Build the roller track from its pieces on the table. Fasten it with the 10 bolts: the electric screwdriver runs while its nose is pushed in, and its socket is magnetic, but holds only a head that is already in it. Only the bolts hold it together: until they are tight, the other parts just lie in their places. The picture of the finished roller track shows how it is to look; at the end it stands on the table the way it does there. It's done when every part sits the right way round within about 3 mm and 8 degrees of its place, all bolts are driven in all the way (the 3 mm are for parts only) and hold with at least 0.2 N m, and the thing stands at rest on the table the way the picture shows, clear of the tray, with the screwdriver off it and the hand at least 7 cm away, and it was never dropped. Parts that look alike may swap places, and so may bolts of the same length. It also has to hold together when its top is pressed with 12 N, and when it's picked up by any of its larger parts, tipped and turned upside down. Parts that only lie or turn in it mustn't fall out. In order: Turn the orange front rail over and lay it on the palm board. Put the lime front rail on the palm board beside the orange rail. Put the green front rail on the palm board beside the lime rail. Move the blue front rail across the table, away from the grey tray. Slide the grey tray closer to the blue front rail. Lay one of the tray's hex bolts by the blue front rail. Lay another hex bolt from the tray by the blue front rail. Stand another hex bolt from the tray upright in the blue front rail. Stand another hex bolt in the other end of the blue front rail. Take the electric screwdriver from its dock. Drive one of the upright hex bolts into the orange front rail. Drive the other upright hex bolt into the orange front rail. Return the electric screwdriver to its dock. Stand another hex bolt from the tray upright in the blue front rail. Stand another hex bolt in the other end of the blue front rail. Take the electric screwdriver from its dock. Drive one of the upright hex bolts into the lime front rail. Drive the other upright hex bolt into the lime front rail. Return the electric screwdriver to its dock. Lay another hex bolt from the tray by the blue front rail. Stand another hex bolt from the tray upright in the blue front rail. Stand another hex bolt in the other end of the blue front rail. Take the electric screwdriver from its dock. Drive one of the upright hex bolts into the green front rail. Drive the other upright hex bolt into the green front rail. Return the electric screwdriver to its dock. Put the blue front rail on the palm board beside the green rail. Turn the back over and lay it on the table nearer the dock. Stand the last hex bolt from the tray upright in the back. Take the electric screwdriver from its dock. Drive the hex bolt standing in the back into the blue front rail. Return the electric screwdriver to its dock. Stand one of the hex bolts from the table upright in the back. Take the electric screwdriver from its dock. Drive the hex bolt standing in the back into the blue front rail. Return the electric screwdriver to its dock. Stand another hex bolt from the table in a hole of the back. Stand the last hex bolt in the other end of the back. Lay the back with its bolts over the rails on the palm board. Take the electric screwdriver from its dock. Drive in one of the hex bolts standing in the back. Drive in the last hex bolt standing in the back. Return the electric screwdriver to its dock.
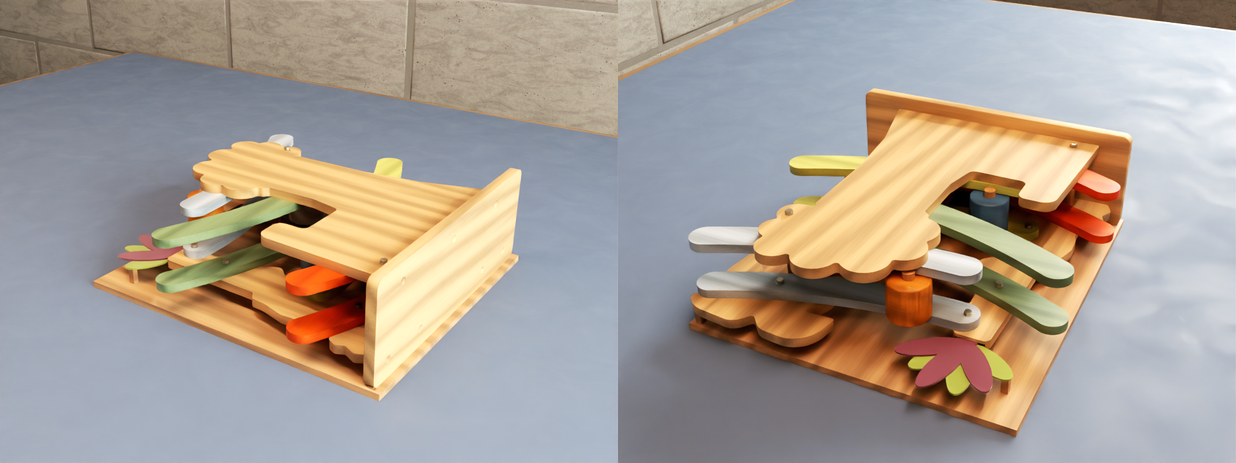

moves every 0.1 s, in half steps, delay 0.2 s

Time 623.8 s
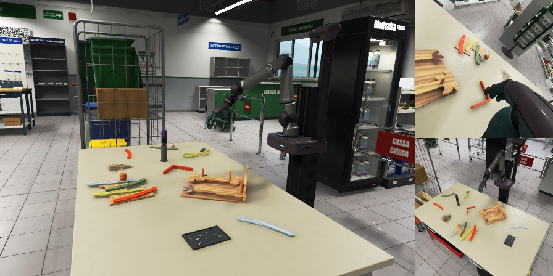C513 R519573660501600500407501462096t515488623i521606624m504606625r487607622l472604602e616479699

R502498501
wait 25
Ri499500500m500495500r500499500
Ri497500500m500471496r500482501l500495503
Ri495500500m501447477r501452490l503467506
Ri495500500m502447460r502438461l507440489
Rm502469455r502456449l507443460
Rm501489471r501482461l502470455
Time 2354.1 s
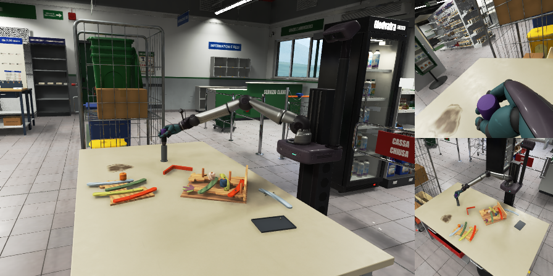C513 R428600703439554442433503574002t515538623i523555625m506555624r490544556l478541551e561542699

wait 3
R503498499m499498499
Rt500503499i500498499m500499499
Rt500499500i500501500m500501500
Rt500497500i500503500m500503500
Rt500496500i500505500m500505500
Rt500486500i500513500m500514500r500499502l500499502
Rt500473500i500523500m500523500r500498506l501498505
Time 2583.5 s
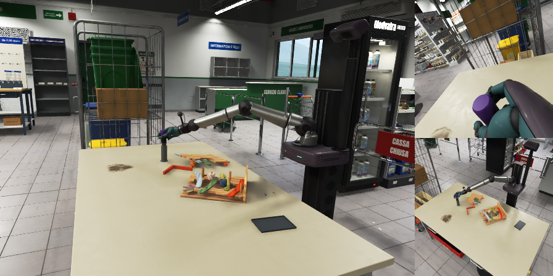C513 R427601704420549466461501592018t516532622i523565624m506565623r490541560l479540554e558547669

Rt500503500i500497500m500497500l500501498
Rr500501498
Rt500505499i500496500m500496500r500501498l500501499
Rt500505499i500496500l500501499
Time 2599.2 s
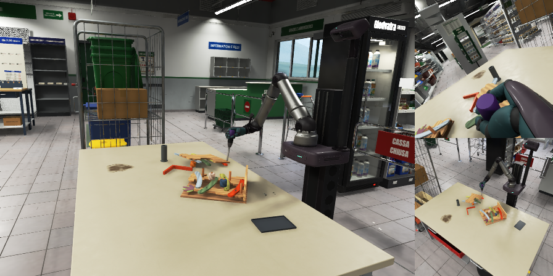C513 R540598702460538417409490539002t516538623i523555624m506555624r490543556l478541551e613506707

R499510497
hold
hold
Rt499507498
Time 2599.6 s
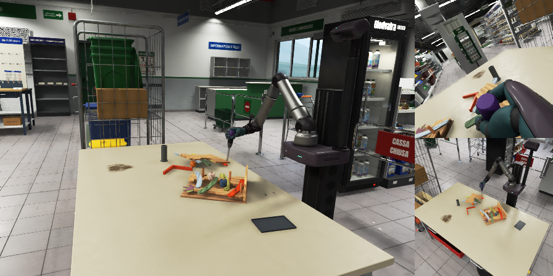C513 R540599702460538417409490539001t517539622i523555624m506555624r490543556l478541551e613507707

hold
R502500497
R502496497
R503490499
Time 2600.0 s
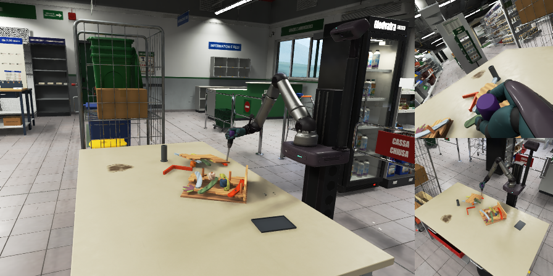C513 R540599702460538417409490539002t516538623i523555624m506554624r490543556l478541551e613507707

R503484499
R504476501
R506470502
R506468502
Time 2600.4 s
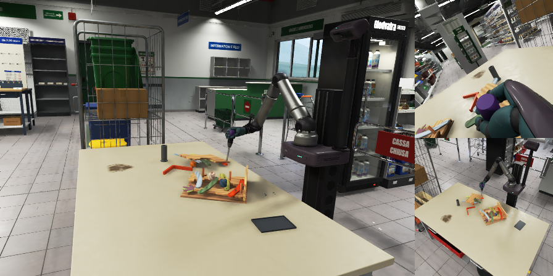C513 R540597702460538416409491539002t516538623i523555624m506555624r490543556l478541551e614506706

R504466501
R503468499
R500468500
R498476499i499496499
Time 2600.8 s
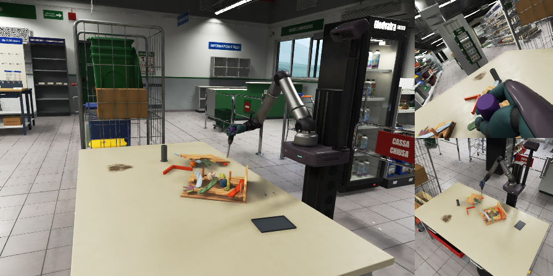C513 R540592703460538416409491539002t516538623i523555624m506555624r490543556l478541551e616502703

hold
hold
hold
hold
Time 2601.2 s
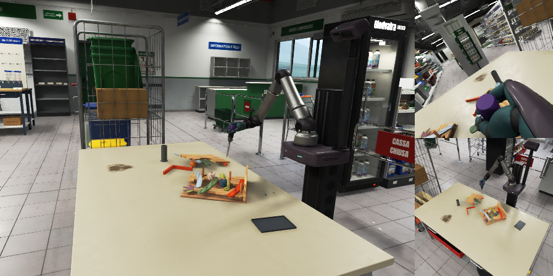C513 R540589703460538416408491539002t516538623i523555625m506554624r490543556l478541551e616501701

hold
hold
hold
Rm500497499
Rt500508498
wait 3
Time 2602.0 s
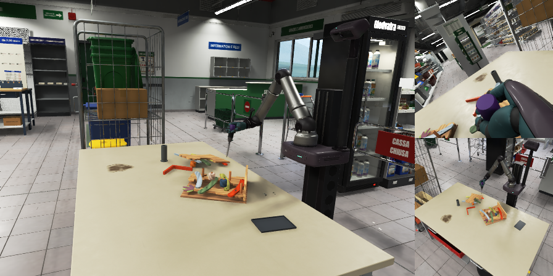C513 R540589703460538416409491539002t516538623i523555625m506555624r490543556l478541551e616501701

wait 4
Rt501508497i499495498
hold
hold
Ri499497499
hold
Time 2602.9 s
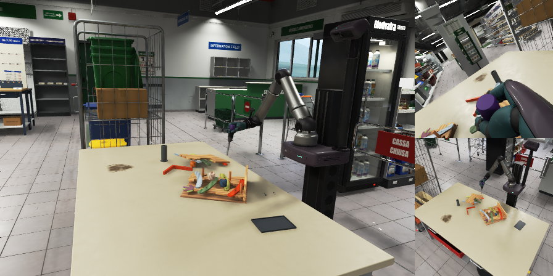C513 R540589703460538416409491539001t516538623i523554624m506555624r490543556l478541551e616501701

hold
Rt500507498
hold
hold
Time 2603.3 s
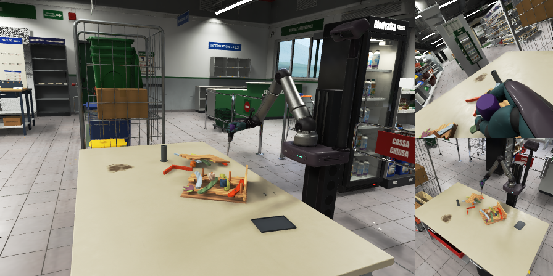C513 R540589703460538416409491539001t516538622i523555624m506554624r490543556l478541551e616501701

hold
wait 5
Rm500496498
hold
hold
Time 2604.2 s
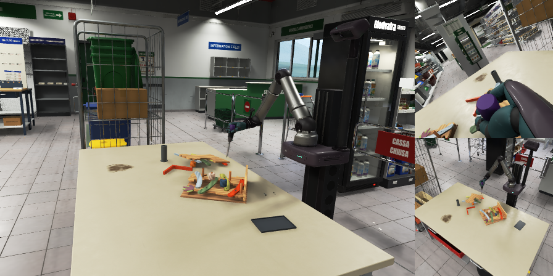C513 R540589703460538416409491539001t516538623i523555624m506554624r490543556l478541551e616501701

Rm499497498
hold
hold
hold
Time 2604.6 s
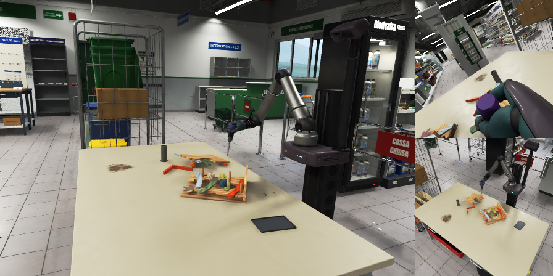C513 R540589703460538416409491539001t516538623i523555624m506554624r490543556l478541551e616501701

hold
hold
Rt499507498
hold
hold
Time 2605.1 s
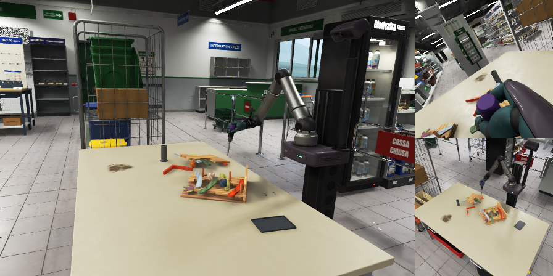C513 R540589703460538416409491539002t516538623i523555624m506554624r490543556l478541551e616501701

hold
hold
hold
Rt500508498
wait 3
